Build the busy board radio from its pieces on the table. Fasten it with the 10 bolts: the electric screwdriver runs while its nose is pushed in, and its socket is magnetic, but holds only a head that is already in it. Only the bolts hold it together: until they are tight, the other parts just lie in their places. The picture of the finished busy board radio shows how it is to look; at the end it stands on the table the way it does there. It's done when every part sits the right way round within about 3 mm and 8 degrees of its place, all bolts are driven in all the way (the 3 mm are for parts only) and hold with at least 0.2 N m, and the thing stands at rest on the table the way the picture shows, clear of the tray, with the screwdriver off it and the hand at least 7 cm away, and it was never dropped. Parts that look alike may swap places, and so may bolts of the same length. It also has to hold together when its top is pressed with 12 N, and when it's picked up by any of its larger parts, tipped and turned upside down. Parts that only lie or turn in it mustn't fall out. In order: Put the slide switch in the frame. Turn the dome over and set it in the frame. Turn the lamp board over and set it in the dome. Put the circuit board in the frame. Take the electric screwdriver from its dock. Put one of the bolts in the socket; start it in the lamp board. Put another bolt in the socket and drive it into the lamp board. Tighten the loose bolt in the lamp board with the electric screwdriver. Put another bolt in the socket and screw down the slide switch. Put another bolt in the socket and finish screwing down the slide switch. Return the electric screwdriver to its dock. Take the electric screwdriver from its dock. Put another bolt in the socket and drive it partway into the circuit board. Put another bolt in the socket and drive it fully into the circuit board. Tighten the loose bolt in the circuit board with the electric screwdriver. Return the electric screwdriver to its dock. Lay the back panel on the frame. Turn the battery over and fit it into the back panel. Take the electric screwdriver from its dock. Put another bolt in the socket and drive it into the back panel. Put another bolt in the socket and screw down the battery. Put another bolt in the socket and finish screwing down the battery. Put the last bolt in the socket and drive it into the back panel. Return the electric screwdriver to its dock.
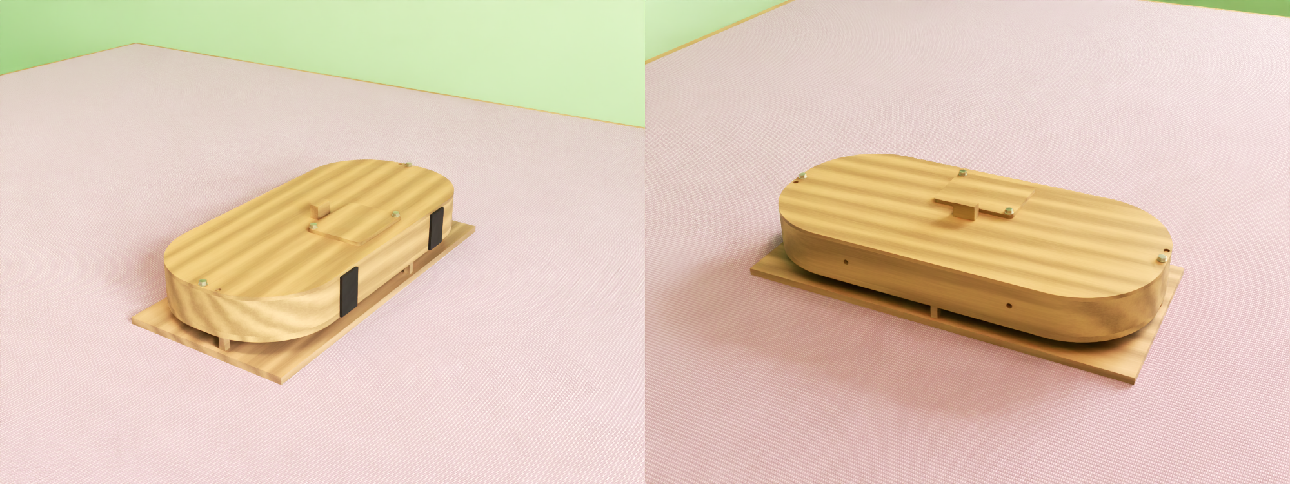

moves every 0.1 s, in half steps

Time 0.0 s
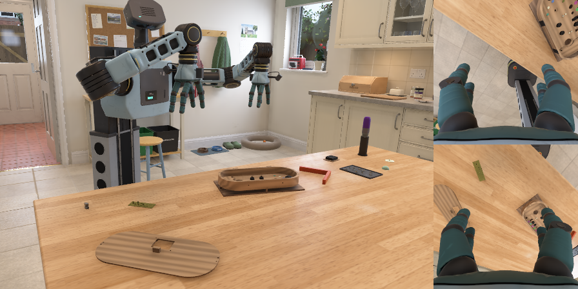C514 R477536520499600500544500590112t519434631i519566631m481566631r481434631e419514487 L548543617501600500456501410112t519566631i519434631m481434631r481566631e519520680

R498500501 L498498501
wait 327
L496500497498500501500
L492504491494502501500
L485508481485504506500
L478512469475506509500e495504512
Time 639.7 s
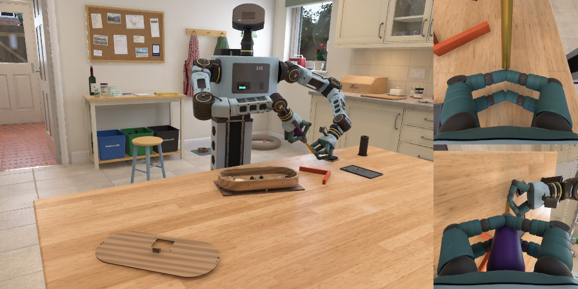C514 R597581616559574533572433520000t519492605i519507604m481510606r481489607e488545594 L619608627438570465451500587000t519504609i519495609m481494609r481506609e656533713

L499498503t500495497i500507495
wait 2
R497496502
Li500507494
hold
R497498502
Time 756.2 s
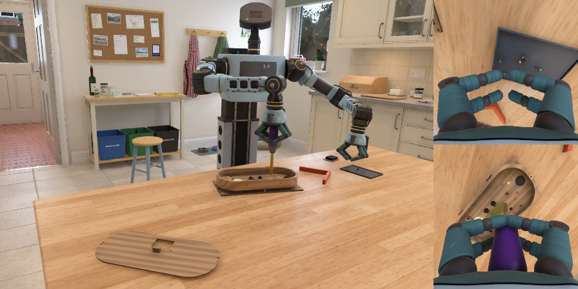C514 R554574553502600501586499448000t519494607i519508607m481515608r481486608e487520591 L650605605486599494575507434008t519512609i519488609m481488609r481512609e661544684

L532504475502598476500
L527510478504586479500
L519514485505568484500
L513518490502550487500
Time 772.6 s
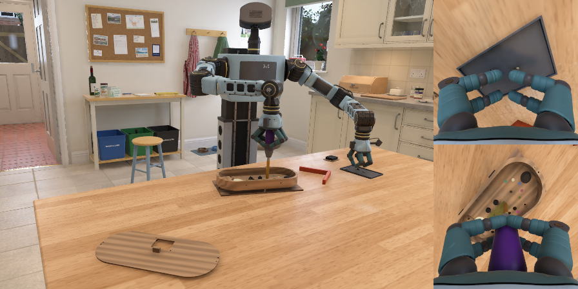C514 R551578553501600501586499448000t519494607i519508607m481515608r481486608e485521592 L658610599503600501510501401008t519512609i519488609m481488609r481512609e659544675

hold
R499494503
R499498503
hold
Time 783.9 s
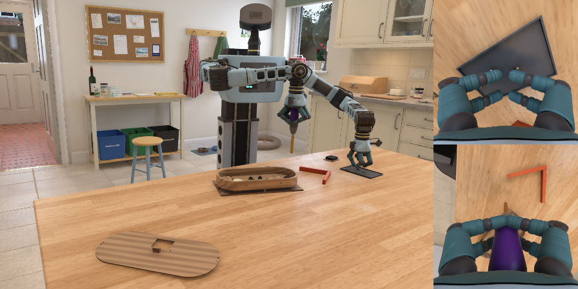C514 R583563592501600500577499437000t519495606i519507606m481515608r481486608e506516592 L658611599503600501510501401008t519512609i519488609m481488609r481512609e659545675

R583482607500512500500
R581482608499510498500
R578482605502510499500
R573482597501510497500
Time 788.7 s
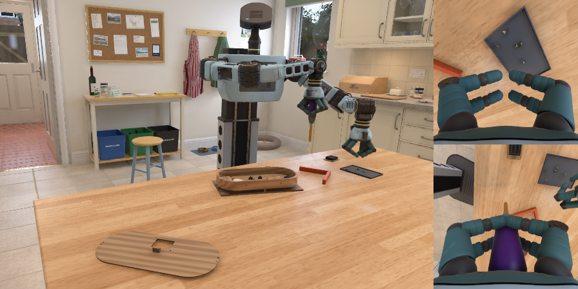C514 R609558624501600499569499428000t519495606i519507606m481515608r481486608e535513605 L653597593499600500599501510008t519512609i519488609m481488609r481512609e655546670

L507514512500384500500
L507514512500384500500
L509514511500384500500
L508514509500384500500
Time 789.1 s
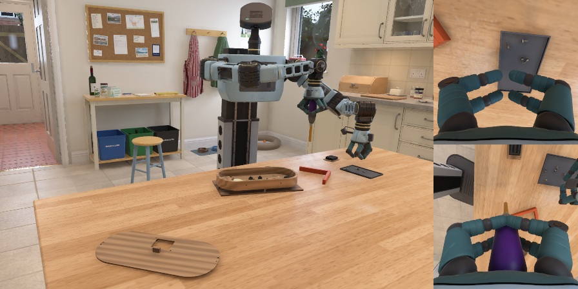C514 R609558624501600499569499428000t519495606i519507606m481515608r481486608e535513605 L655600595499600499570501572008t519512609i519488609m481488609r481512609e653550672

L506514510498384501500
L506514510497384499500
L507514512498384501500
L506512510500384500500
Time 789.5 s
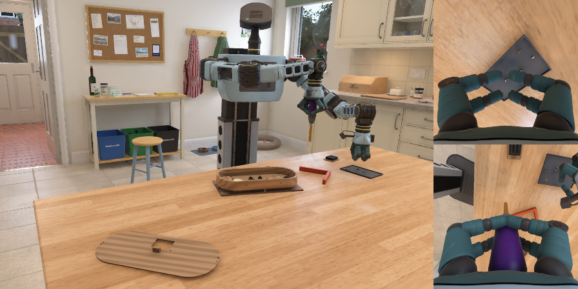C514 R609558624501600499569499428000t519495606i519507606m481515608r481486608e535513605 L656603596499600498508502600008t519512609i519488609m481488609r481512609e651554673

L506510510500384500500
L506512510500384500500
L508512509498384501500
L508514509498384501500
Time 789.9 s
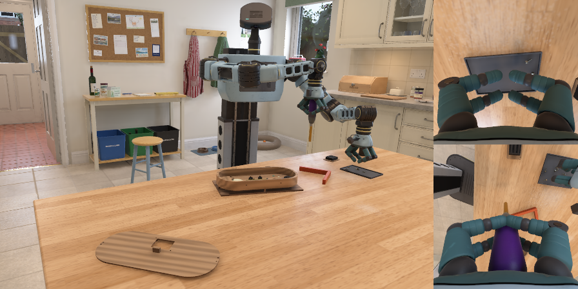C514 R609558624501600499569499428000t519495606i519507606m481515608r481486608e535513605 L658605598500600498442502581008t519512609i519488609m481488609r481512609e647558674

L506514510498384501500
L505514509498384501500
L503514510498384501500
L503514510498384501500
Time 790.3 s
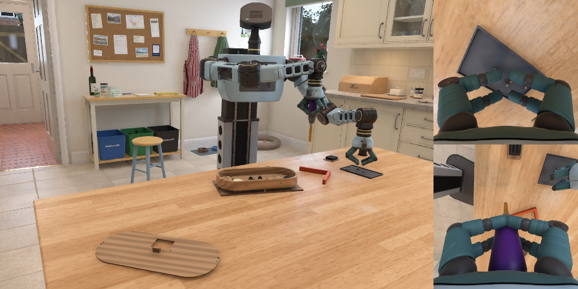C514 R609558624501600499569499428000t519495606i519507606m481515608r481486608e535513605 L659607599500600497406501533008t519512609i519488609m481488609r481512609e642562675

L503514510500394500500
L505510509500406500500
L504508507500428500500
L501504506499448498500
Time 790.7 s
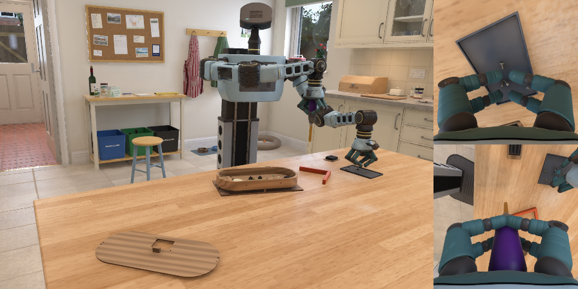C514 R609558624501600499569499428000t519495606i519507606m481515608r481486608e535513605 L660610601501600497403500476008t519512609i519488609m481488609r481512609e637565674

L500502504499470498500
hold
hold
hold
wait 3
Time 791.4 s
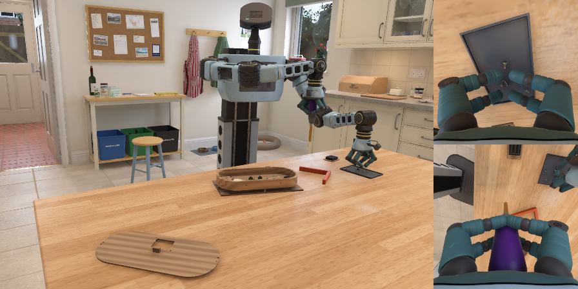C514 R609558624501600499569499428000t519495606i519507606m481515608r481486608e535513605 L660610601502600497407501463008t519512609i519488609m481488609r481512609e636566675

hold
L498500501
L499506503500502500500
L499516503
L497526504500504500500
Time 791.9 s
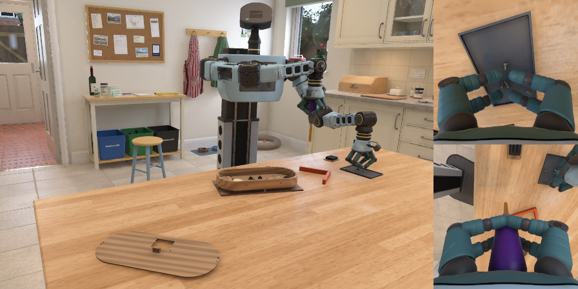C514 R609558624501600499569499428000t519495606i519507606m481515608r481486608e535513605 L660612601502600497407501464008t519512609i519488609m481488609r481512609e636566675

L497528502
L497526502
L497520502
L497514502
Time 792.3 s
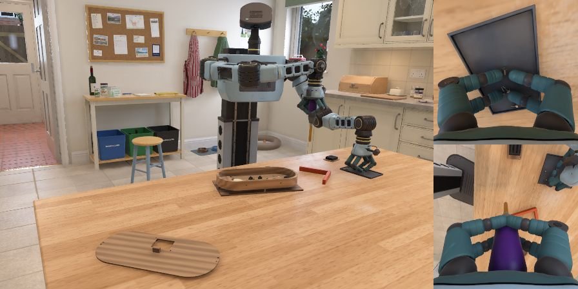C514 R609558624501600499569499428000t519495606i519507606m481515608r481486608e535513605 L660616601502600497406501465008t519512609i519488609m481489608r481511608e635566675

L497512502r500501501
Lm500499502
Lt500496501i500504501m500503502r500497502
hold
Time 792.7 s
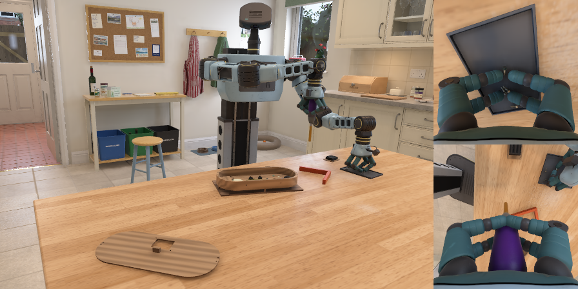C514 R608558624501600499569499428000t519495606i519507606m481515608r481486608e535513606 L660616601502600497406501465004t519509608i519490608m481490607r481510607e635566675

Lt500496501i500504501m500503502r500497502
Lt500496501i500504501m500503502r500497502
Li500504501m500503502r500497502
L499506503t500499500i500501500m500500501r500500501
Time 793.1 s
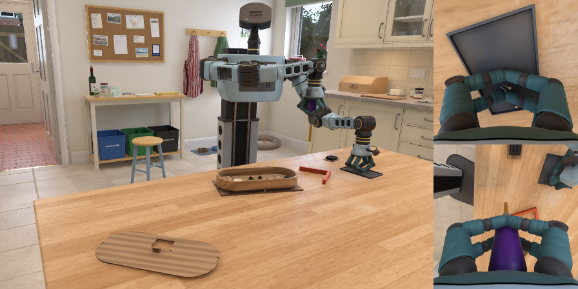C514 R608558624501600499569499428000t519495606i519507606m481515608r481486608e535513606 L660616601502600497406501465000t519505608i519494608m481494607r481505607e635566675

L498504501t500499499i500503498m500502499r500498499
L498502501t500498499i500503498m500502499r500498499
L498500501
hold
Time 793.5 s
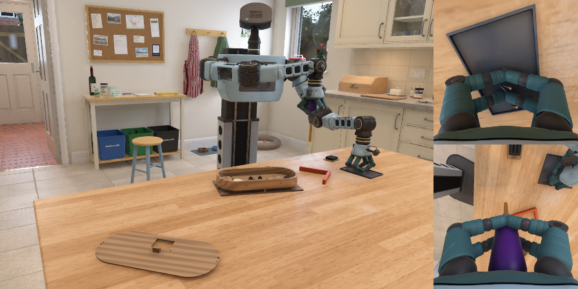C514 R609558624501600499569499428000t519495606i519507606m481515608r481486608e535513606 L660616601502600497406501465000t519505608i519494608m481495607r481505607e635566675

L498498501
hold
L500496500
Lr500498499
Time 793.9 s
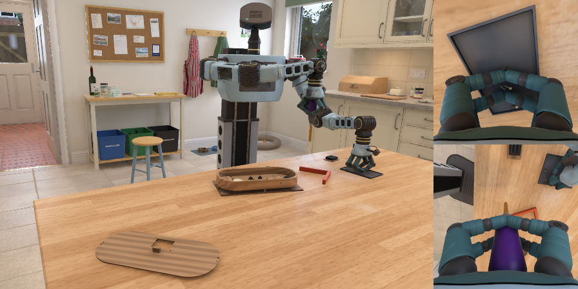C514 R609558624501600499569499428000t519495606i519507606m481515608r481486608e535513605 L660616601502600497406501465000t519505608i519494608m481495607r481505607e635566675

L498494501i500504498m500503499r500497499
L497492502t500497498m500503498r500497498
L497490502i500505497m500504498r500496498
L498486501i500506496m500505497r500495497
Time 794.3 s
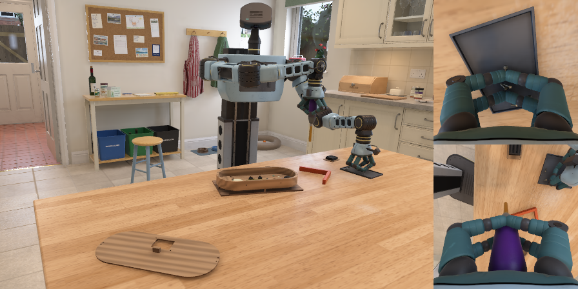C514 R609558624501600499569499428000t519495606i519507606m481515608r481486608e535513605 L660615601502600497406501465000t519504608i519495608m481495607r481504607e635566675

L498480501t500496497
L498474501i500507495m500506496r500495496e510490497
L497472502t500495497r500494496
L498476501t500495496i500508494m500506495r500494495
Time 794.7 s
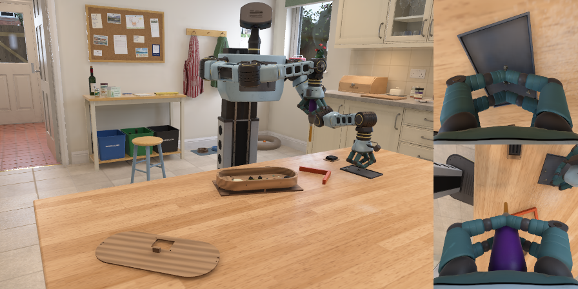C514 R609558624501600499569499428000t519495606i519507606m481515608r481486608e535513605 L660611601502600497406501465000t519504608i519495608m481496607r481504607e637565675

L498484501m500507495r500493495
Lt500494495i500509493m500507494r500492494
L498496501i500510492m500508494
Lm500508493r500491493
Lt500493495m500509493
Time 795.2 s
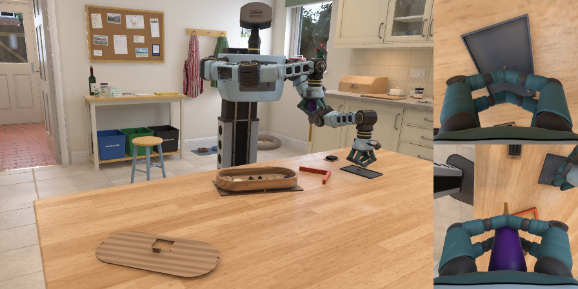C514 R609558624501600499569499428000t519495606i519507606m481515608r481486608e535513605 L661610601502600497406501465000t519504608i519495608m481496607r481504607e637565675

Lt500493494i500511491m500509492r500491492
Li500512490m500510492r500490492
Lt500492493m500510491r500490491
Li500513489m500511491r500489491
Lm500511490r500489490
Li500514488m500512490r500488490
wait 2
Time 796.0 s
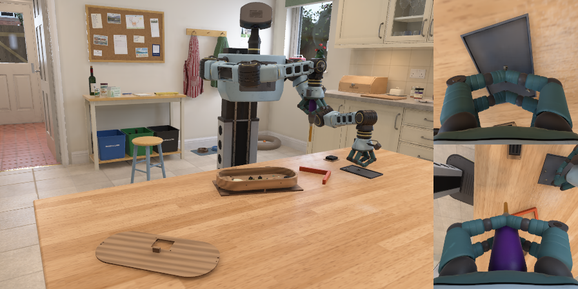C514 R609558624501600499569499428000t519495606i519507606m481515608r481486608e535513605 L661610601502600497406501465000t519504608i519495608m481496607r481504608e637565675

hold
Lt500491492r500488489
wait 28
L497498502500502500500
R496496500502498499500 L496496505
R496498500503496496500 L492496507499506503500
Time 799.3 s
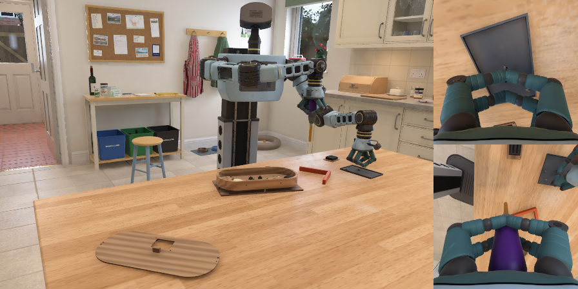C514 R609558624501600499569499428000t519495606i519507606m481515608r481486608e534513605 L660610601502600497406501466000t519504608i519495608m481496607r481504608e637565675

R492500498503490494500 L488494511497510504500
R486502496504486491500 L484494516495516507500
R482506492504478486500 L478496522493522508500
R478508489506474483500 L473496525491528512500
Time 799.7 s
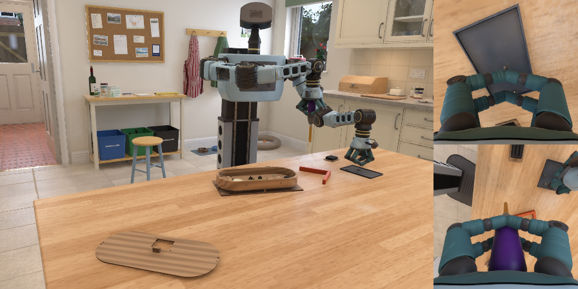C514 R607559623506600502575497434000t519495606i519507606m481515608r481486608e531514603 L658609603498600495404496474000t519504608i519495608m481496607r481504608e637566678

R474512487508468477500 L466496529487534514500
R472514483509462475500 L462494530486540517500
R470516483508460473500 L459496532485542518500
R470516483505458472500 L457496533485544518500
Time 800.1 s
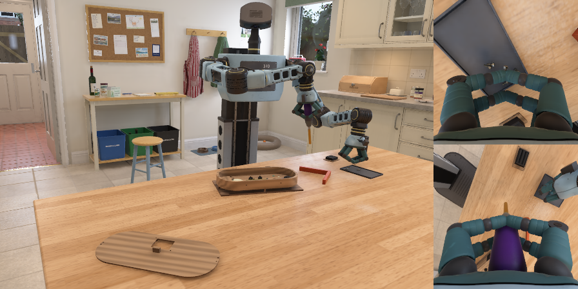C514 R604561621518598508585489448000t519495606i519507606m481515608r481487608e520520597 L653609607489599489401488493000t519504608i519495608m481496607r481504608e637568686

R469516485503458469500 L454498537482544517500
R469516485503458469500 L453496535479544516500
R468516484502460467500 L452498534477544515500
R468516484499460466500 L453498531477542515500
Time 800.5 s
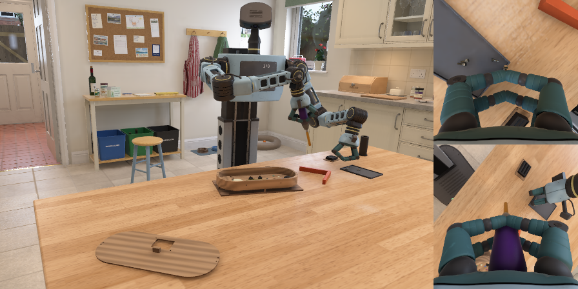C514 R599564618532593516592473470000t519495606i519507606m481515608r481487608e506527594 L645608613476596483404480520000t519504608i519495608m481496607r481504608e636570695

R467518482497462465500 L452500529476542514500
R467518482497462465500 L453500531474542515500
R467518482496464464500 L452500529473542513500
R468518484494464464500 L452500529470540512500
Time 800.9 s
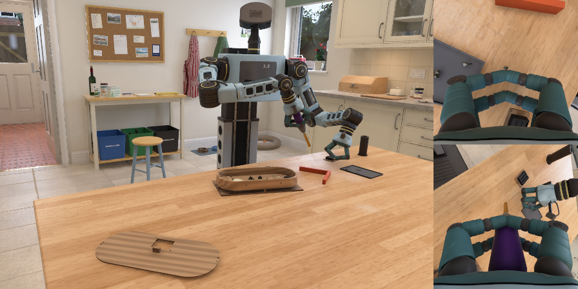C514 R594568614548584525587452494000t519495606i519506606m481515608r481487608e492533595 L636608618462589476416478550000t519504608i519496608m481496607r481504608e634571703

R473520485492468465500 L454500528469538510500t500493495i500511491m500509492r500491492
R479518487491472468500 L454498528469538510500t500495497i500508494m500507495r500493495
R488520491494476473500 L455498525469538510500t500497498i500505496m500504497r500496497
R494520497494482478500 L455498523469536510500t500499499i500503498m500502499r500498499
